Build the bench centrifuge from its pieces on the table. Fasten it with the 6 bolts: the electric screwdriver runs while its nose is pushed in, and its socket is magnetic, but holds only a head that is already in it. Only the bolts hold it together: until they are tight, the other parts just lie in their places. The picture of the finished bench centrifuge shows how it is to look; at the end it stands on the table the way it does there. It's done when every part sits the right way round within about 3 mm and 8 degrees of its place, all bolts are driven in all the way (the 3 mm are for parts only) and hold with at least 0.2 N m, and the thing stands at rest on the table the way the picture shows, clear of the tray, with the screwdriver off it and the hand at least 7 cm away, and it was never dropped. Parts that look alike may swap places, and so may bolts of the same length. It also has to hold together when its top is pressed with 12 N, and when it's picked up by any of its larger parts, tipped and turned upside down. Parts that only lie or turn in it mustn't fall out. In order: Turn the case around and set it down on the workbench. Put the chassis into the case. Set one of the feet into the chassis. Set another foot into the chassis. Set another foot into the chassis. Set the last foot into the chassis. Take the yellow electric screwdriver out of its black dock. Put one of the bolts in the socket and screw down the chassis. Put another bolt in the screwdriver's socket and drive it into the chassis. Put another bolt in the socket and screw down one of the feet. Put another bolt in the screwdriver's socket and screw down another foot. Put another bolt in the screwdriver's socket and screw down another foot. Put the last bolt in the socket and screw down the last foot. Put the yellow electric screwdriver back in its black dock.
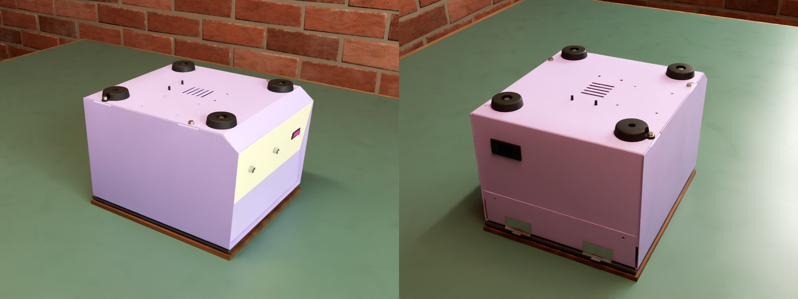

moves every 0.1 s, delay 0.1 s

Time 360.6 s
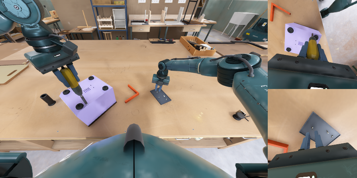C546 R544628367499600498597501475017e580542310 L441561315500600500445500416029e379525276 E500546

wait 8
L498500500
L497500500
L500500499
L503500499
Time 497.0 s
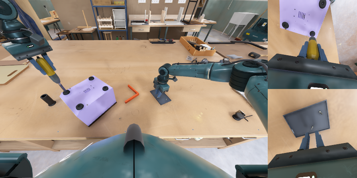C546 R541628357497600499538501407021e590544306 L404562335500600500446500416029e374529269 E500546

R472480479500491500500 L501497499
R465481474500489500500e492485504 L500496500
R462486472500488500500 L500496500
R461491472500489500504 L500497499
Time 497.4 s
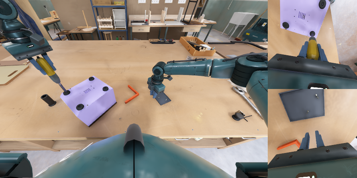C546 R528622347497600499551501414021e589541306 L404563335500600500446500416029e374529269 E500546

R460495472499489500500 L500497500
R458496472500489500503e476496508 L499496500
R456498471500488500500 L500496500
R457499471500488500500 L500495500
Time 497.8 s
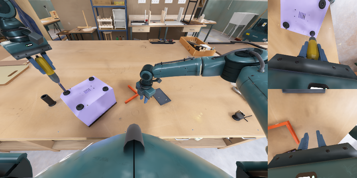C546 R511618334498600499564501423027e580537309 L404561335500600500446500416029e374528269 E500546

R458500472499489500500 L501491500
R459502471499489500503e466502506 L501490499
R458504472500489501500 L501488500
R459508473500489501500 L501487500
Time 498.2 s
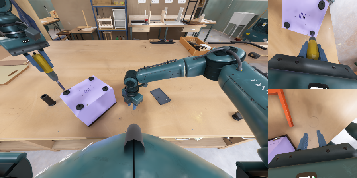C546 R493619322498600498576500436030e567538312 L404558335500600500446500416029e375528269 E500546

R461513473500488500500 L500487500
R466515477500489500500 L500488500
R473517482500491500500e471510498 L500489500
R483513489500494501500 L500492500e501497501
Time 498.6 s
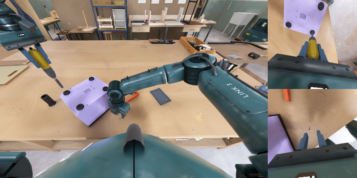C546 R478625311498600498586500449030e551543313 L404553335500600500446500416029e376526271 E500546

R492506495e492503499
L500498500e499496499
hold
hold
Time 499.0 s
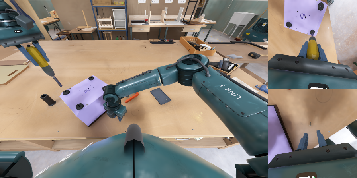C546 R474627309498600498588501452030e546544312 L404551335500600500446500416029e376526271 E500546

hold
hold
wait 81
R500500500500501500503
R500500500500506500500
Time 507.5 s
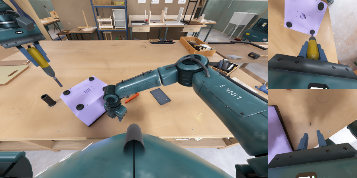C546 R475627309498600498588501452030e546544312 L404552335500600500446500416029e376525271 E500546

R501500500500512500495
R501500501500520500500
R501500501500526500494
R501501502499528500500
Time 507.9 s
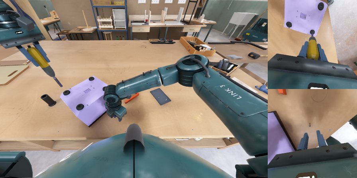C546 R475627309497600498578501437029e546544312 L404552335500600500446500416029e376525271 E500546

R501501502499529500500
R501500502500529500500
R501500502500529500497
R501500501499528500500
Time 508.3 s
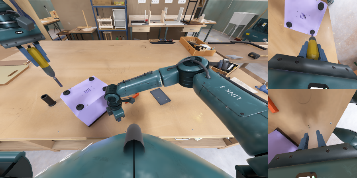C546 R475628311497600498545500411027e547545312 L404552335500600500446500416029e376525271 E500546

R501500502499529500500e501499500
R501500502500529500500
R501500502500529500500
R501500502499528500500
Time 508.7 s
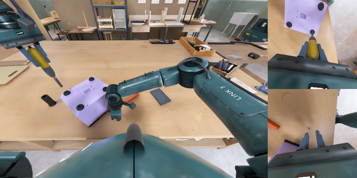C546 R475628312496600499504499400024e548546312 L404552335500600500446500416029e376525271 E500546

R501500503499528500497
R502500502500529500500e500499500
R502500502500529499500
R501500502500529500500
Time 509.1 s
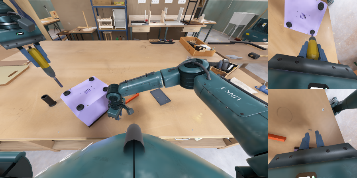C546 R476629314496600500462498407021e549547312 L404553335500600500446500416029e376526271 E500546

R501501501499528500500
R501501502499529500500e501499501
R501501502500529500497
R501500501500529500507
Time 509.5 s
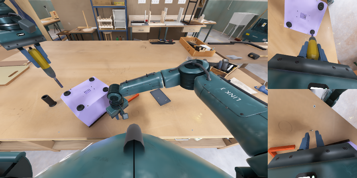C546 R477629315496600501427498432021e549547312 L404552335500600500446500416029e376525271 E500546

R502499502499529500500
R502501502499528499500
R502501503500529499500
R501501502500529500500e500499500
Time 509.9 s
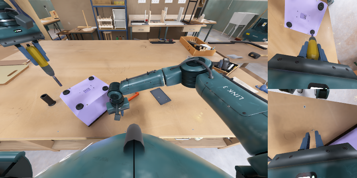C546 R478627316497600501405498468018e550546312 L404551335500600500446500416029e376525271 E500546

R501501502500528500500
R501501502500528500503
R501502501499529500500
R502502501499529500500
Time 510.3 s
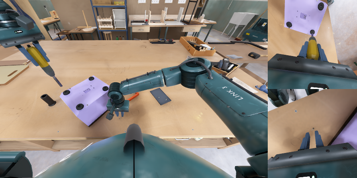C546 R479628317498600502401498510020e550547312 L404551335500600500446500416029e376525271 E500546

R502502502500529499496e499500500
R501502502500529499500
R500502501500528499500
R501502501500524500500
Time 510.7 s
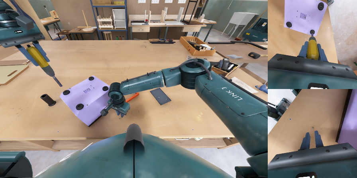C546 R481629317500600501414499551017e550548312 L404551335500600500446500416029e376525271 E500546

R501501500500519500500
R500501500500510500500
R500500500
hold
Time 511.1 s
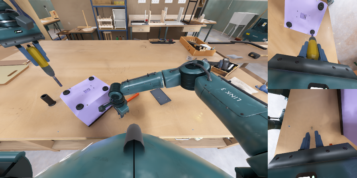C546 R481630317501600501431500573017e550549312 L404551335500600500446500416029e376525271 E500546

hold
R500500500
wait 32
R500501500500500500497
R500506500500500500507
R500511500500500500506
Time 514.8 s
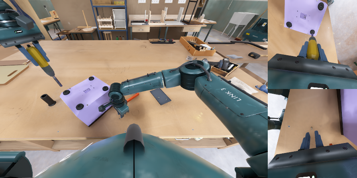C546 R481630317501600501431500573015e551549312 L404551335500600500446500416029e376525271 E500546

R500514499e495505499
R500514499
R499511499
R500508500
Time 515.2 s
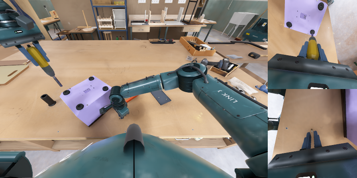C546 R481635317501600501431500573011e549551312 L404551335500600500446500416029e376525271 E500546

R500505500
R500503500
hold
R500501500500500500489
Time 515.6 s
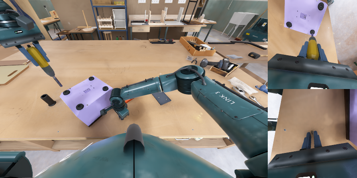C546 R481638317501600501431500572011e549553311 L404551335500600500446500416029e376525271 E500546

hold
hold
hold
hold
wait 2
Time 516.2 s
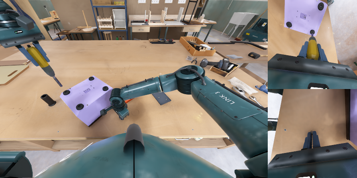C546 R481638317501600501431500572003e549553311 L404551335500600500446500416029e376525271 E500546

hold
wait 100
R500499501
R500493502
R500487501499500501500
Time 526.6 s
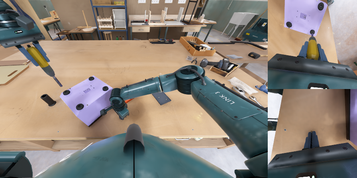C546 R481638317501600501431500572002e549553311 L404551335500600500446500416029e376525271 E500546

R498482499496500507500
R497480498492501513500
R496481498488501519500
R495482496486502523500
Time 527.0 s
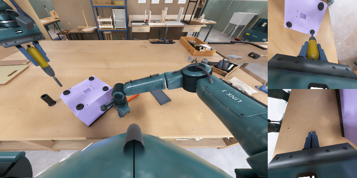C546 R480631317491599495432497573002e555551312 L404551335500600500446500416029e376525271 E500546

R495482496486504525500e541517492
R495481497487505525500
R496480498488507525500
R497481499489510524500
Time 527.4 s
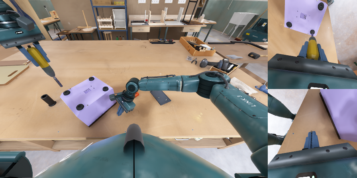C546 R478624315457587477438489578002e572559309 L404552335500600500446500416029e376525271 E500546

R498480501490512524500
R498479501490514524500 L505498499500498500500
R499479502491516522500 L519499497500490500500
R500479503492518520500 L533499495500483500500
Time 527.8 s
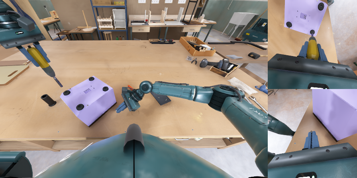C546 R476616315426563476457483589002e586570301 L404552335500600500447500415029e376525271 E500546

R502479504493520519500 L538500494500480500500
R503480505494522518500e523510479 L538499494500480500500
R504481506495524515500 L538499494500480500500
R503481505495522513500e516478502 L536499495500481500500e510491511
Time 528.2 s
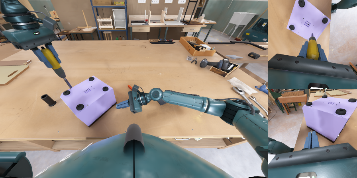C546 R477607317407537496490486598002e597577291 L419552333500600500471500404029e379524275 E500546

R502484503496517510500e506456519 L527500496500485500500
R503490504498513505500e498452524 L519500497500489499500
R504494505499512503500 L515500497500491499500
R504495505498511502500 L515499497500492500500
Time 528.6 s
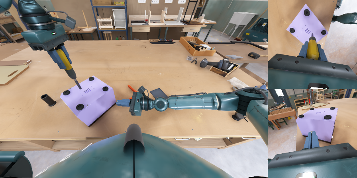C546 R478600318405524519518492598002e600562296 L431552331500600500494500400029e382521279 E500546

R504492504498512503500 L518498497500491500500
R506490505498517503500 L526499496500486500500
R507490506497521503500e489486509 L534500494500482500500
R507492505497518502500 L539499493500480500500
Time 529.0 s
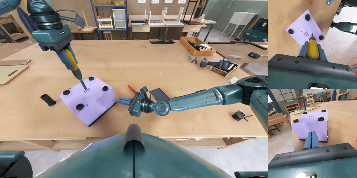C546 R480596320410521537537496593002e598553300 L439552330500600500510500400029e385519282 E500546

R504495503498511501500 L539498493500480500500
R503498502499506500500 L538499493500480500500
R502498502500503500500 L539499494500479499500
L539499494500479499500e524487512
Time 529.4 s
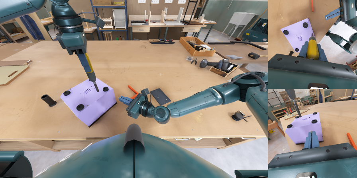C546 R482595322418521553554500584002e595553302 L455553327499600500538501408029e394516289 E500546

R500499500500501501500 L537499494500479500500
L537499493500479500500
R500500499500500500500 L536499493500481500500
L530499495500484500500
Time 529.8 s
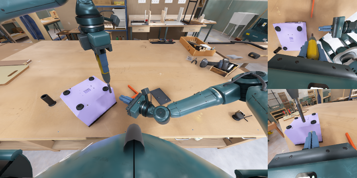C546 R482594322419520555556500583002e595552302 L472552324499600500565501424029e405510295 E500546

L523498496500488500500
L512498498500493499500
L504499500
hold
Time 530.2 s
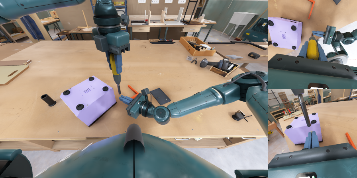C546 R482595322419521554556500583002e595552302 L481552322499600500578501437029e412507298 E500546

hold
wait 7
L500500500
L500501500
L500503499
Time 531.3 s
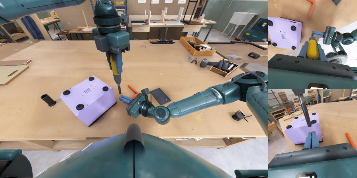C546 R482595322419521554556500583002e595552302 L482552323500600500578500437029e412507298 E500546

L500504499
L500504499
L500504500
R500499500 L499504500e500499499
